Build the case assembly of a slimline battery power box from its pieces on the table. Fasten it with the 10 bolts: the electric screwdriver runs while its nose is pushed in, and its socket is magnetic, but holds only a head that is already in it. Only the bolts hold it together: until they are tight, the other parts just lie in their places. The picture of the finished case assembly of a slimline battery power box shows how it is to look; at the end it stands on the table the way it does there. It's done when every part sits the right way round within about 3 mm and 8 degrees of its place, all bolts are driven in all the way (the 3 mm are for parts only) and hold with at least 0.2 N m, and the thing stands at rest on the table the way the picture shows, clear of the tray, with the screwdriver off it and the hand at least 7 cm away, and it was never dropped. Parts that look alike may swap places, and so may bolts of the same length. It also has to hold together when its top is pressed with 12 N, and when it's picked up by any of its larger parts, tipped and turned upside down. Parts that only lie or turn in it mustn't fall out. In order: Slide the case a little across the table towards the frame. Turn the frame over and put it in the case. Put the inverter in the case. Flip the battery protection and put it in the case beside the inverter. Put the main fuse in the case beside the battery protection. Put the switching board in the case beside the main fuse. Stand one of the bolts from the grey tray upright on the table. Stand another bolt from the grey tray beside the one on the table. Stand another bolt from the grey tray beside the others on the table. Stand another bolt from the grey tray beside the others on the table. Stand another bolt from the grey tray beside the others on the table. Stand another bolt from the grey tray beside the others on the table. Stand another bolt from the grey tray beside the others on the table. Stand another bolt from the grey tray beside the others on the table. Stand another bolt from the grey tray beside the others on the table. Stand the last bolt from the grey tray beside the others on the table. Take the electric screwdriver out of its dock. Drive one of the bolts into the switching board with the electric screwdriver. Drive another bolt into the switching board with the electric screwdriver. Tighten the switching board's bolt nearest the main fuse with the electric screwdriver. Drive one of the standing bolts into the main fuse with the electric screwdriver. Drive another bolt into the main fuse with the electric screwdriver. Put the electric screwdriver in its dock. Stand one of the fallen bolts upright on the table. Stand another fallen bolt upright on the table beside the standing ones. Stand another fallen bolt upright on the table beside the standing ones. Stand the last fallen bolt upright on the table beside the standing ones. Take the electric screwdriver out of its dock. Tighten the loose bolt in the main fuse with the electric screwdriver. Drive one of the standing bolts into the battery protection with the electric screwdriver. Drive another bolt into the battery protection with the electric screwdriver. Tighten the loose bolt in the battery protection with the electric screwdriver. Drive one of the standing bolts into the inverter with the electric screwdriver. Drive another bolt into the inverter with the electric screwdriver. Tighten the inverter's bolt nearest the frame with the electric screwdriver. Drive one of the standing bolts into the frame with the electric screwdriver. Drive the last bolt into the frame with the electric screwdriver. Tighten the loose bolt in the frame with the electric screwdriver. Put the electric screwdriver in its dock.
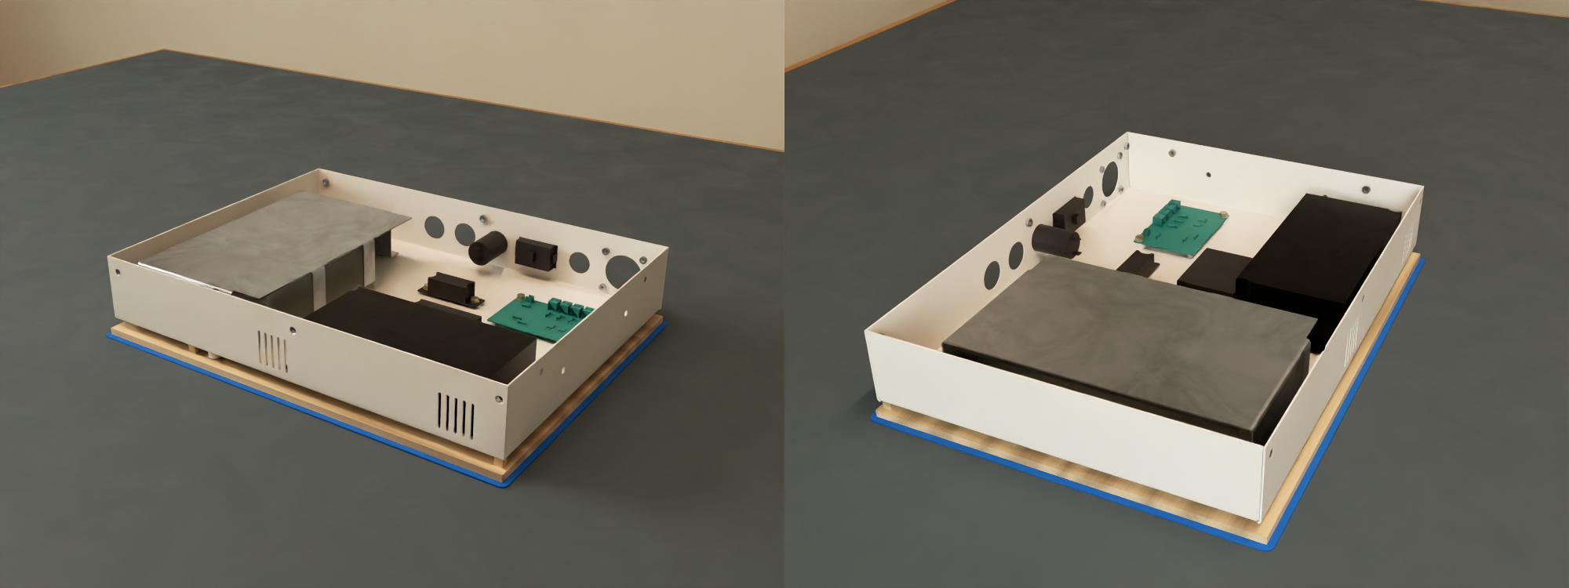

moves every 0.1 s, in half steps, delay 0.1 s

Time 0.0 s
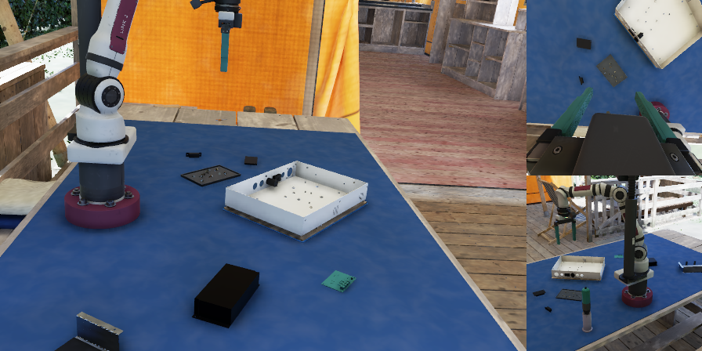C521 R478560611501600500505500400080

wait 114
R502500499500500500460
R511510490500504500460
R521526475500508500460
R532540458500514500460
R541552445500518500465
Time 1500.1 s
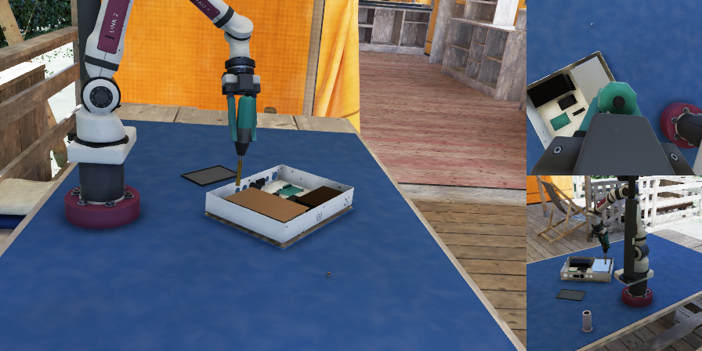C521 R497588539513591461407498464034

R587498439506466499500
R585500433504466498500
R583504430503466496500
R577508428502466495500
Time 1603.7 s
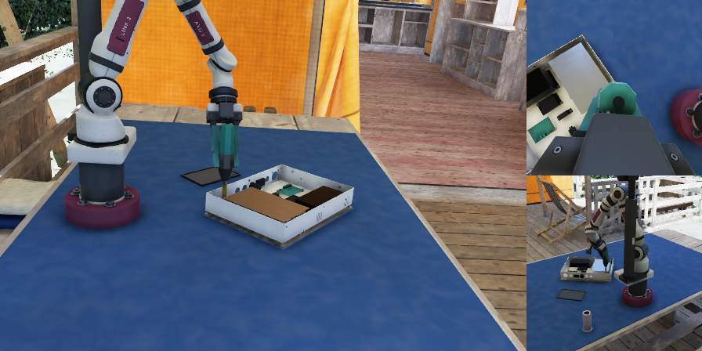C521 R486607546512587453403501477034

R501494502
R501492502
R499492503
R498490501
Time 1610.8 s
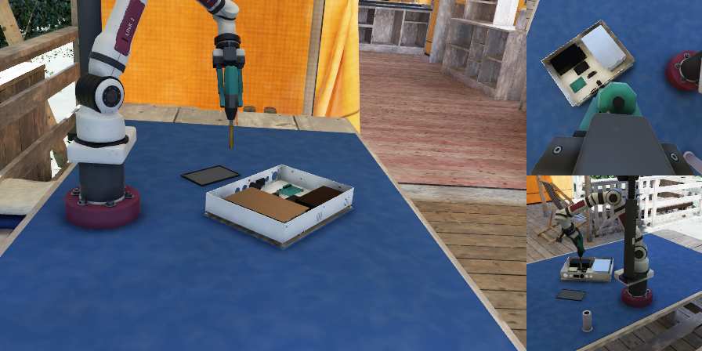C521 R484580590514587453402506482034

R439488582503502501500
R434490577503502501500
R428490574503502501500
R423490569503502501500
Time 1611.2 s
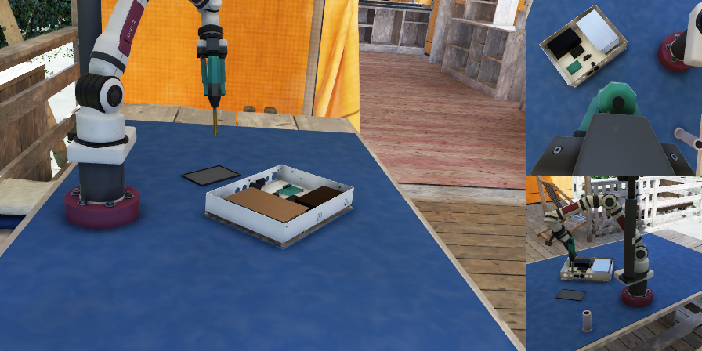C521 R471577608515588454402508483034

R421490564
R418494559501502502500
R414496552502504504500
R410498544
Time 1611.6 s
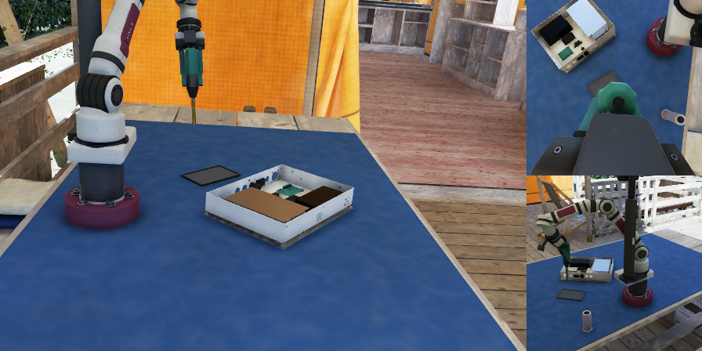C521 R451575624514588455401508485034

R408498539499502503500
R406498531
R402498524500502504500
R398498517
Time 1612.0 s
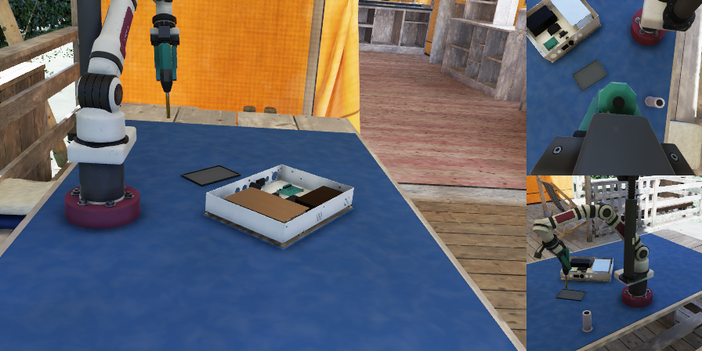C521 R434575631513588455401507486034

R398500508499500503500
R399506501497500504500
R402510490
R410514479497502504500
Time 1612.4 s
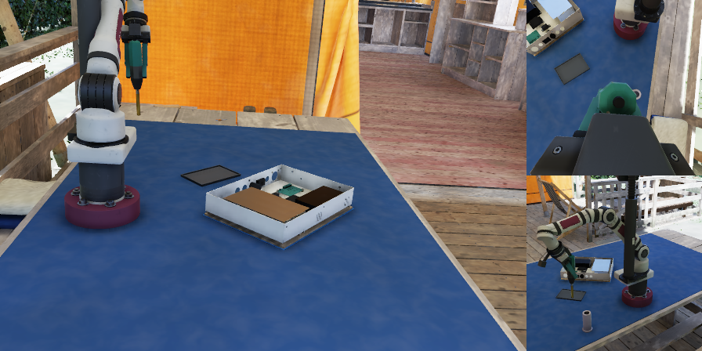C521 R411575634511588454401505486034

R429518467
R451524467497500504500
R475524477
R490520489
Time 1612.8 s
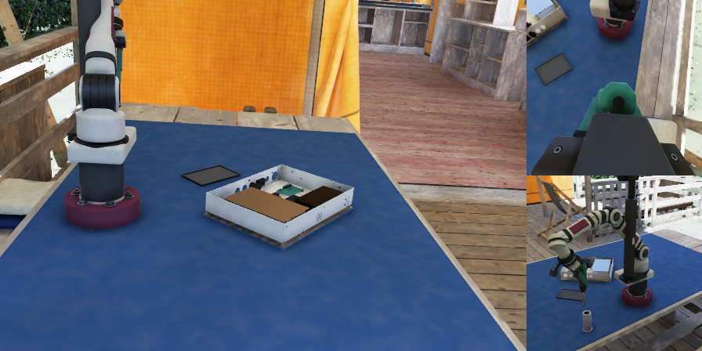C521 R396580628510588453401503486034

hold
hold
R502498499
hold
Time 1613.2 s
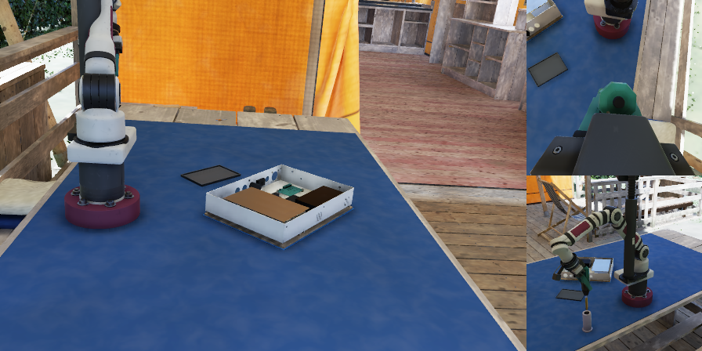C521 R395583626509588453401502486034

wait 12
R500506500
R498522501
R498540501
R498550501
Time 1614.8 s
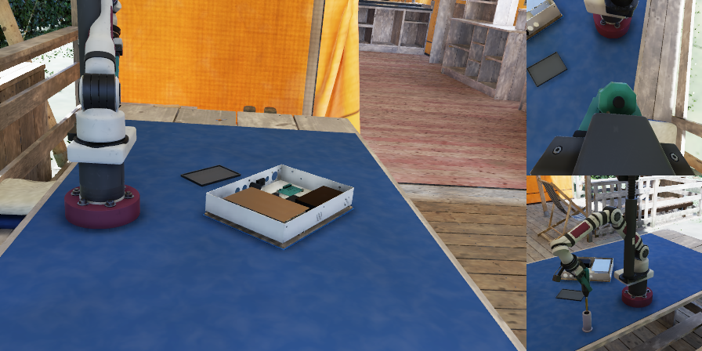C521 R395585626509587452401502486034

R498554501
R498556501
R498556501
R498552501
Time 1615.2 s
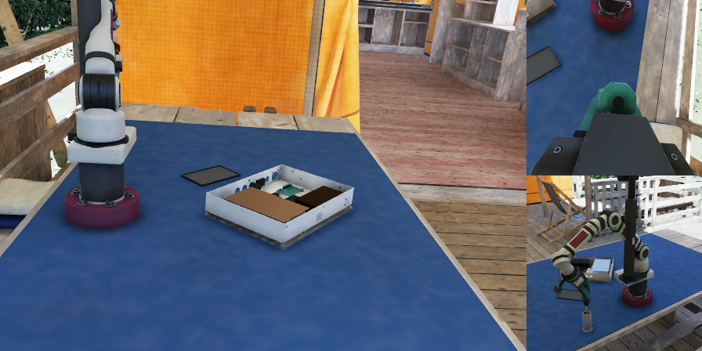C521 R394598626509587452401502485034

R500542500
R501526502
R501514502
R501508502
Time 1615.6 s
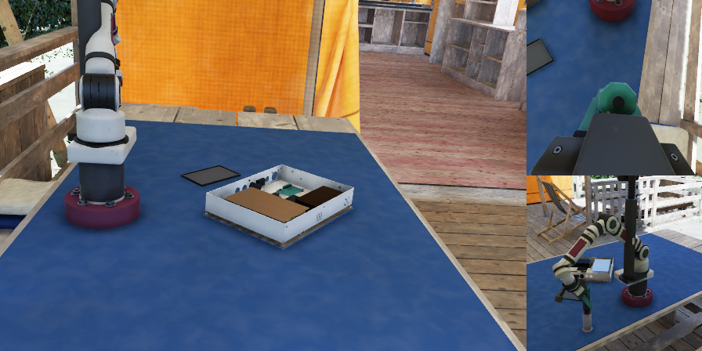C521 R394607627509587452401502485034

R500504500
hold
R498500501
hold
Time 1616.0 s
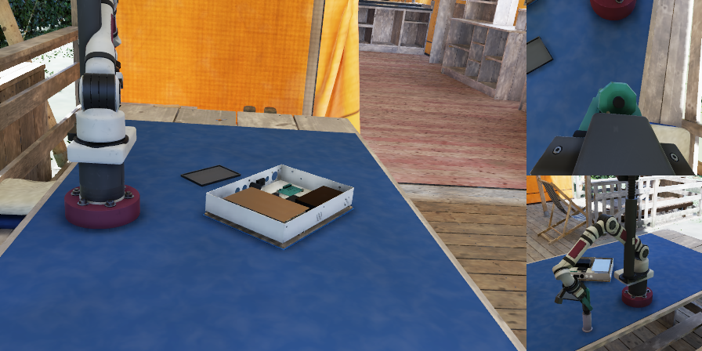C521 R395609627510588453401503485034

hold
hold
R498502501501500502526
hold
hold
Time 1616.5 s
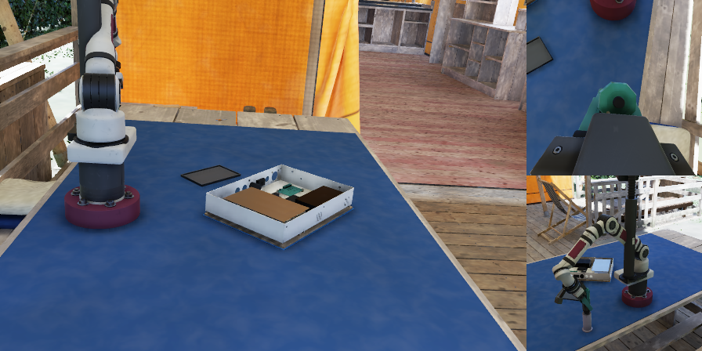C521 R395609627510587452401503485034

hold
hold
hold
R499492503
R498480510
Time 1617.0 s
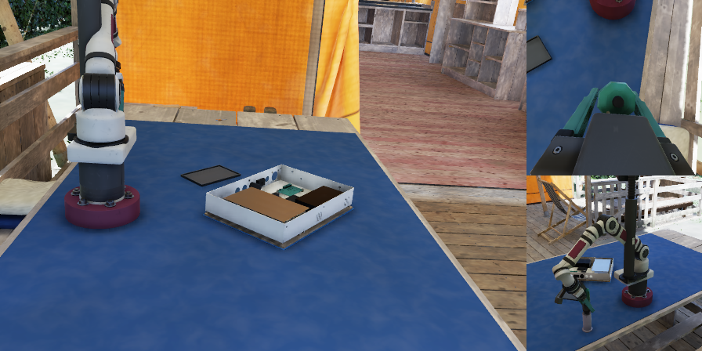C521 R394609627509588453401502485060

R498468517
R498458522
R496448527
R496442531
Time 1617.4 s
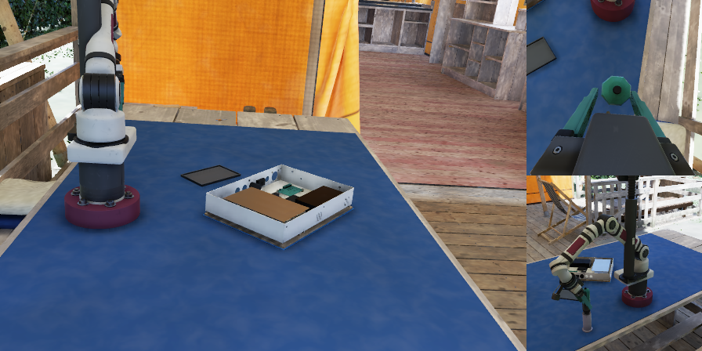C521 R394602630509588453401502485060

R498452526
R498476513
R499494503
hold
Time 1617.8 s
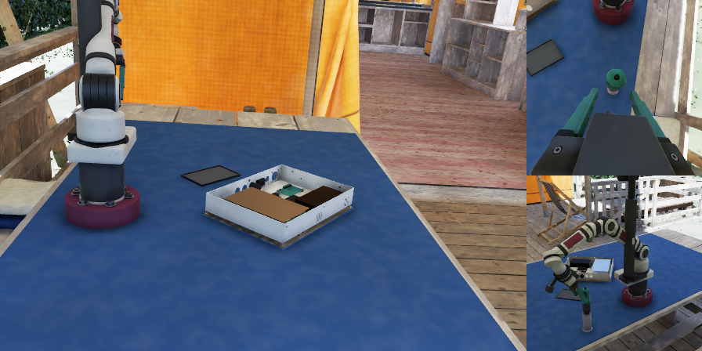C521 R393593635509588453401502486060

hold
hold
hold
hold
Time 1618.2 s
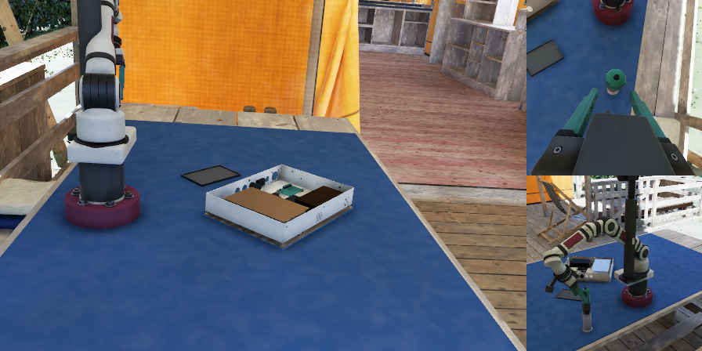C521 R393593635509588453401502486060

hold
hold
hold
hold
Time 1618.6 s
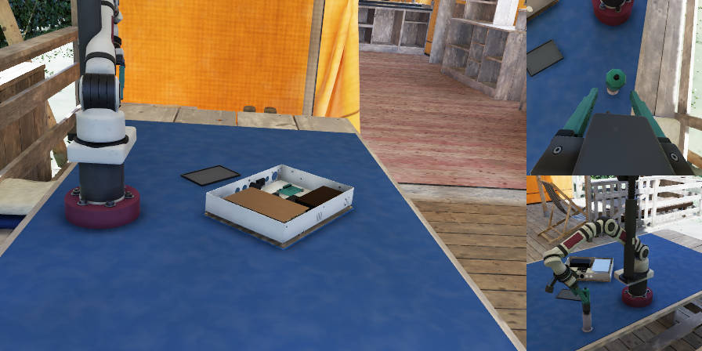C521 R393593635509588453401502486060

done
